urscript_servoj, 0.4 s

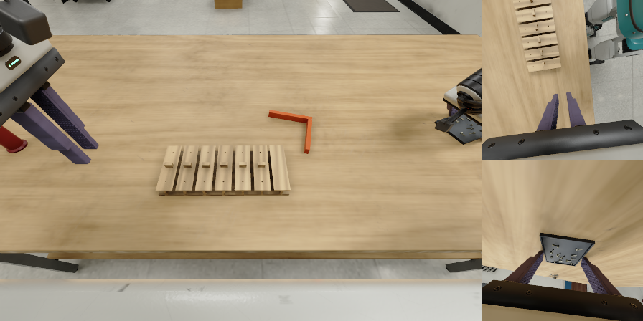R joints 77 62 -90 66 -141 70 -90, 570 -685 17, 25 -70 -67, 94 34 0, 96. L joints 97 63 -71 123 107 -109 -28, 350 268 168, 0 0 -100, -100 0 0, 21. Torso joints 233. Base. Camera 143 -1 431, 58 0 -82, 0 -100 0
servoj([1.3426, 1.0753, -1.5759, 1.1477, -2.4643, 1.2151, -1.5726]) # right
rq_move(64) # right
servoj([1.6916, 1.1049, -1.2375, 2.1398, 1.8670, -1.9106, -0.4802]) # left
rq_move(214) # left
set_torso([0.233])
set_base([0.000, 0.000, 0.0000])

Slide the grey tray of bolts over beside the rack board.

servoj([1.3406, 1.1235, -1.5741, 1.4295, -2.4962, 1.4009, -1.4227]) # right
rq_move(114) # right
servoj([1.6908, 1.1083, -1.2369, 2.1419, 1.8669, -1.9093, -0.4819]) # left
set_base([0.000, 0.000, 0.0001])
